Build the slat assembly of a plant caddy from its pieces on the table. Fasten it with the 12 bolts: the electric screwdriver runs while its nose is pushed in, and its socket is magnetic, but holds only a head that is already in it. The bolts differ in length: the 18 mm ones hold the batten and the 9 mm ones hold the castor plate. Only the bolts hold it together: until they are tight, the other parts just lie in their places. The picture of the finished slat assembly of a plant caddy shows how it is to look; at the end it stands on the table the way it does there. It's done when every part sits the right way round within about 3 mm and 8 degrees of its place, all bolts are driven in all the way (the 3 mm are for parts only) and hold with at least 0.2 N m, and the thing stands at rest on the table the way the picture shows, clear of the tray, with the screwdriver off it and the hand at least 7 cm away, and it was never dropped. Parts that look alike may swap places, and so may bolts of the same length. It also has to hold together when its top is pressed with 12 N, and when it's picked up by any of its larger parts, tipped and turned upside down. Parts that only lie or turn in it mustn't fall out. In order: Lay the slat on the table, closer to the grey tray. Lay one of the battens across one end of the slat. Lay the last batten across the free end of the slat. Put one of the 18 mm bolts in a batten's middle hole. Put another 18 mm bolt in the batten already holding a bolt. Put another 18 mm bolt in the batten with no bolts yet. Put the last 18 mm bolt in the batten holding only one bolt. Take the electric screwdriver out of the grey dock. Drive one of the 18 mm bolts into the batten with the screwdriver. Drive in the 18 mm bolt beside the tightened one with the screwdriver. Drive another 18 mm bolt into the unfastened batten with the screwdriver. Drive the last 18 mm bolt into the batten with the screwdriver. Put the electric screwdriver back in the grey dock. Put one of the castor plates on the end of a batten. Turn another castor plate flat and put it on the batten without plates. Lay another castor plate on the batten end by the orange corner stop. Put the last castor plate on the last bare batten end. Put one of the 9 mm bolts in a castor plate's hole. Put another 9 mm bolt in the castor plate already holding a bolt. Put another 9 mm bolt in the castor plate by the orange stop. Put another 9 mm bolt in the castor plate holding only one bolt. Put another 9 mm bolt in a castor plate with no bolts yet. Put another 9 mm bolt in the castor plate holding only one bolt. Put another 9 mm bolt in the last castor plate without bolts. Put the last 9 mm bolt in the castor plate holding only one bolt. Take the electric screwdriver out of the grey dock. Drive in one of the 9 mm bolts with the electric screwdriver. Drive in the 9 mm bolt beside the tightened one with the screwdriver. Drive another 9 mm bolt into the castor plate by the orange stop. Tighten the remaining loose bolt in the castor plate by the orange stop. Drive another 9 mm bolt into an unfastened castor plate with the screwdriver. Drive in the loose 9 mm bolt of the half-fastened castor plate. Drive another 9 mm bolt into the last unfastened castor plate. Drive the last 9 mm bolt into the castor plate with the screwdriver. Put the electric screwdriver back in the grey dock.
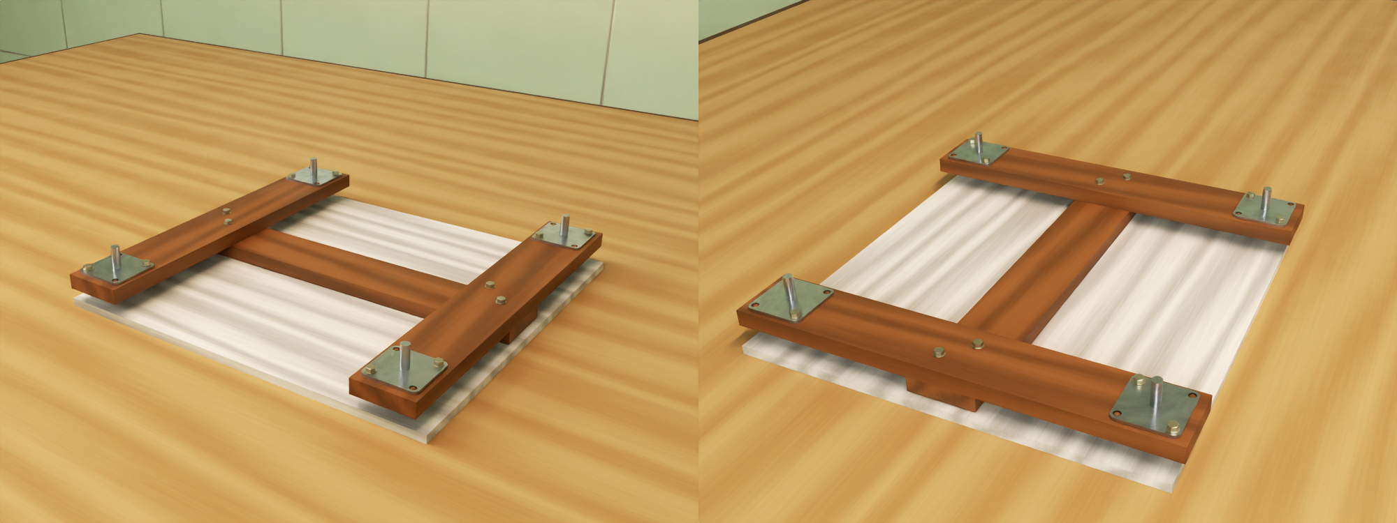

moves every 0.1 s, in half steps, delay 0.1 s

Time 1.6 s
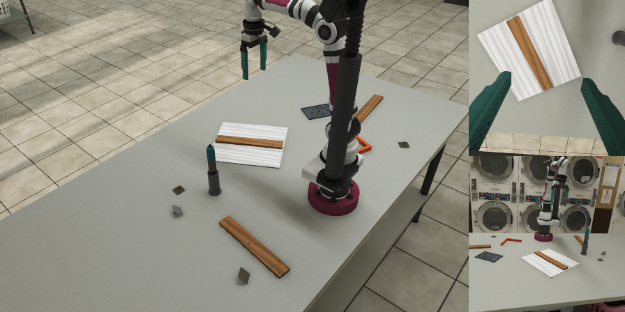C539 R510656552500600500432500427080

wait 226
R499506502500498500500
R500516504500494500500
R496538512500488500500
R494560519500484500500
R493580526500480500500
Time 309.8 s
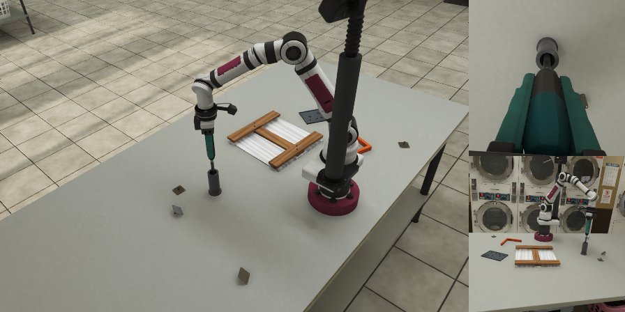C539 R471705504500600500504500400027

R498568499
R499558497
R501540498
R503524499
R502512501
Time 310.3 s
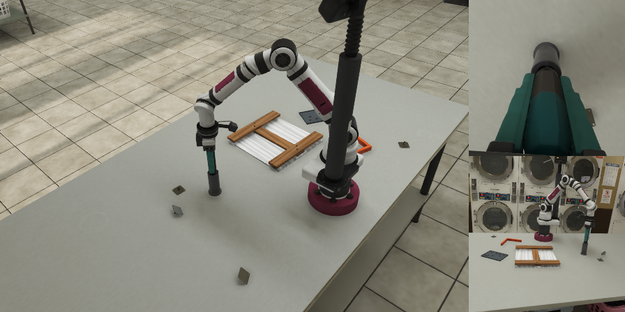C539 R471720504500600500504500400027

R500506500
hold
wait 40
R501504498498500499519
hold
hold
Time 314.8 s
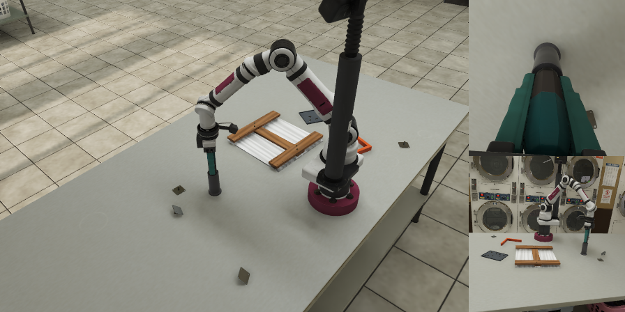C539 R471721504499600500504500400027

hold
R500502500
R500498500
R502490501
R502464501
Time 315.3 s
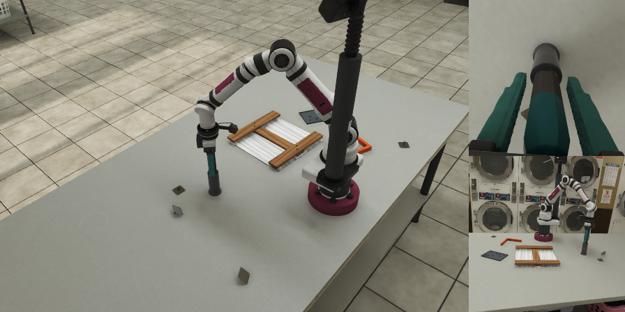C539 R471720504500600500504500400046

R502438501
R501416503
R501404503
R499406502
R495420502501496498500
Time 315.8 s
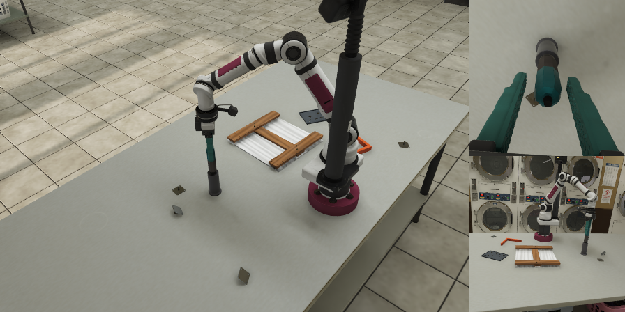C539 R471702504499600500504500400046

R482458504501488498500
R468500505501480498500
R451540506500472500500
R442566507500468500474
R438580505500466500500
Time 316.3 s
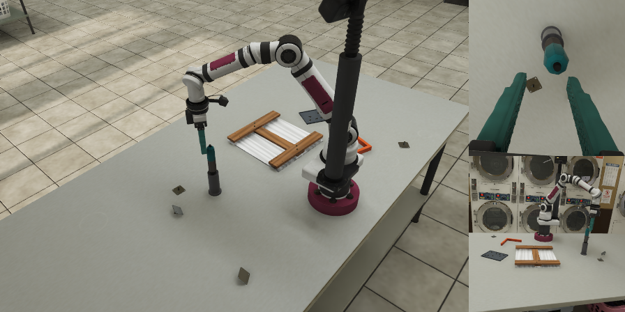C539 R463699505500600500520500402046

R436584504499466502500
R438586505501466503500
R442588507501468503500
R444590506501470503500
R444592506500474504500
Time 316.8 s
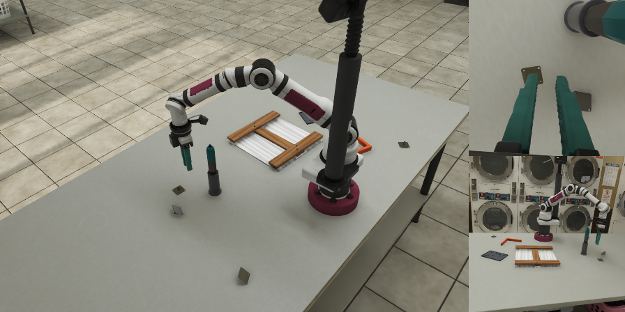C539 R448721507501600500547499412020

R451584506500478504500
R460568506501482503500
R472546505501488503500
R483524502501494503500
R493510501
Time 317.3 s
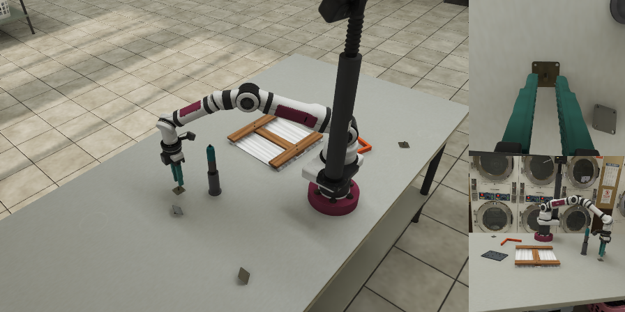C539 R439738508501600500561500421020

hold
hold
hold
hold
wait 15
R498502499
